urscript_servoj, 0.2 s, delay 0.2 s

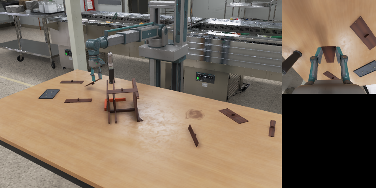R joints 1 93 159 163 2 -93 101, 831 -8 105, 0 3 -100, 98 -21 0, 40. Torso joints 555. Base. Camera 2144 1238 763, -76 -51 -40, -55 83 -3
servoj([0.0197, 1.6309, 0.159, 0.163, 0.0367, -1.6299, 1.7684])
rq_move(148)
set_torso([0.555])
set_base([0.000, 0.000, 0.0000])

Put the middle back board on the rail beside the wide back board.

servoj([0.2140, 1.6488, 0.152, 0.155, 0.7060, -1.6321, 1.6208])
rq_move(160)
set_base([0.000, 0.000, 0.0001])
